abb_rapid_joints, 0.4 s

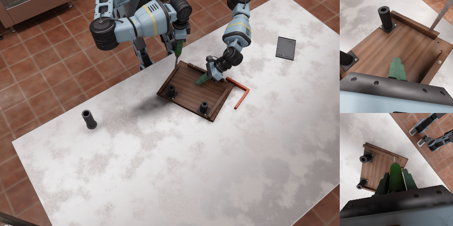R joints 126 37 -88 120 -82 92 25, 413 -127 967, -1 0 -100, -85 53 1, 36. L joints 99 7 -90 56 -58 59 -97, 543 -93 792, -24 -69 -69, -81 53 -25, 0. Torso joints 387. Base. Camera 1117 -696 1961, -39 29 -88, 59 81 1
T_ROB_R: MoveAbsJ [126.0,37.0,-88.2,119.6,-81.5,92.4,24.7], vmax, fine, tool0;
T_ROB_R: g_MoveTo 36.4;
T_ROB_L: MoveAbsJ [99.1,6.8,-89.9,55.8,-58.3,58.5,-97.1], vmax, fine, tool0;
T_ROB_L: g_MoveTo 0.0;
Set_torso [386.8];
Set_base [0.0,0.0,0.0];

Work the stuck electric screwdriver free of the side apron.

T_ROB_R: MoveAbsJ [125.9,37.1,-88.0,120.1,-81.7,92.6,7.6], vmax, fine, tool0;
T_ROB_L: MoveAbsJ [98.2,5.8,-91.1,54.0,-59.3,58.6,-97.4], vmax, fine, tool0;
T_ROB_L: g_MoveTo 0.2;
Set_base [-0.1,0.0,0.0];
